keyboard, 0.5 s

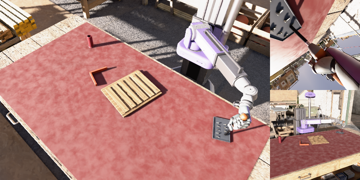R 473 935 526, -92 -2 -40, 37 32 -87, 0, tips 37 65 102, 19 31 73, 6 29 74, -8 26 69, -20 27 70. Base. Camera 1092, 0 77 63, 100 0 0

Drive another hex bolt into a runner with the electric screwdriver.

> a3 s10 e8 thumb -1 0 1
